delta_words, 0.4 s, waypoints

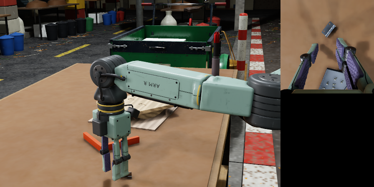R -76 445 873, 0 100 0, 70 0 -72, 40. Base. Camera 483, -1 28 96, 100 2 0

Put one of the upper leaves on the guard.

R right 3 down 1 away 2 ccw 16 close 10
